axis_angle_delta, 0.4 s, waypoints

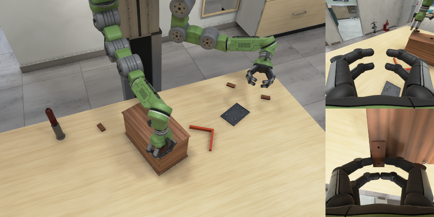R 709 -137 951, 7 2 -100, -32 95 -1, 19, tips 18 -19 131, 18 16 130, -18 8 127, -18 -7 126. L 568 403 1050, 74 -62 -26, -64 -76 0, 24, tips 18 20 130, 18 -20 130, -18 -20 131, -18 20 130. Base. Camera 1302 -356 1988, -61 22 -76, 34 94 0

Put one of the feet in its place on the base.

right position: -0.2 0.0 -0.6; rotation: -0.96 0.28 0.00 0.5; gripper: 0.4; thumb: 0.0 0.6 -0.3; index: 0.0 -1.0 -0.4; middle: 0.0 0.0 0.0; ring: 0.0 0.0 0.0
left position: 0.0 0.0 0.0; gripper: 2.4; index: 0.0 0.0 0.0; middle: 0.0 -0.1 0.0; ring: 0.0 0.0 0.0
base: 0.0 0.0 0.0
